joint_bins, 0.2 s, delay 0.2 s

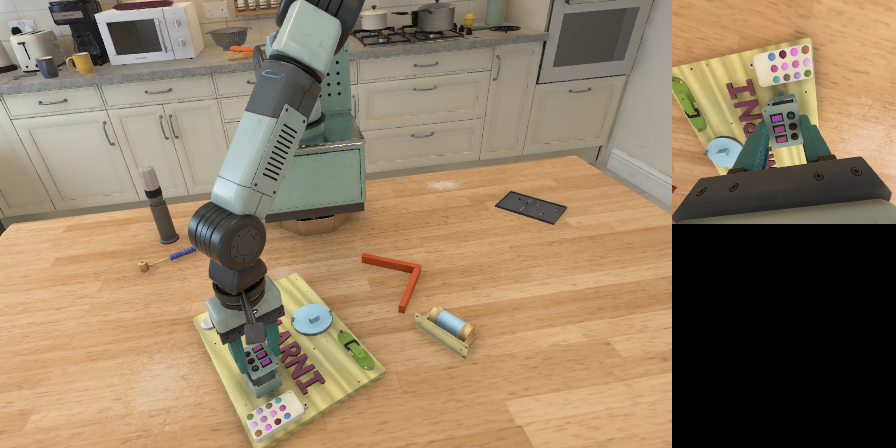R joints -14 62 -36 95 52 41 106, 504 -127 72, 0 0 -100, 42 -91 0, 44. Camera 945 -31 575, -84 8 -54, 13 99 -7

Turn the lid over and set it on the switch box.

129 130 129 127 129 126 127 93
